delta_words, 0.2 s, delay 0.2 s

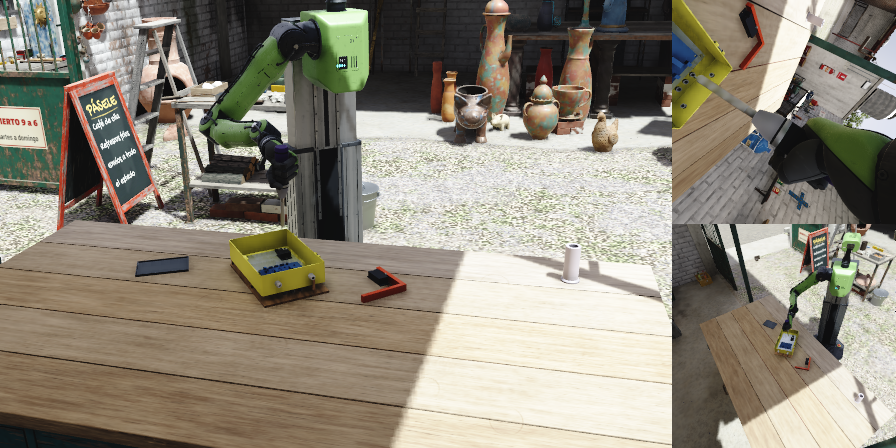R -177 525 1645, -34 18 -92, 94 16 -31, 0, tips 36 63 103, 19 35 71, 6 34 70, -9 30 66. Base. Camera 1590, -1 37 93, 100 3 0

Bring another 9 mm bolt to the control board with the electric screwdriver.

R right 37 away 3 tipnear 3 ccw 3 tipright 1t499503499i502511485m500509489r499511487 B500500462
